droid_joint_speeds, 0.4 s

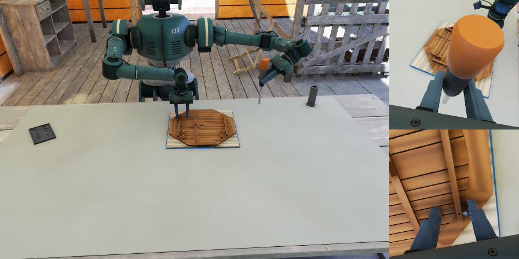R joints 83 1 -102 98 -98 79 -79, 331 80 34, 0 0 -100, -3 -100 0, 40. L joints 35 82 -21 77 -45 98 -80, 406 443 246, 13 -79 -60, -99 -17 1, 29. Torso joints 326. Base. Camera 1610 95 793, -83 3 -55, 5 100 -1

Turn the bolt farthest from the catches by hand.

[0.00, -0.01, -0.01, 0.09, -0.02, 0.01, 0.10, 0.64, 0.00, 0.00, 0.00, 0.00, 0.00, 0.00, 0.00, 1.00, 0.000, 0.000, 0.000, 0.000]
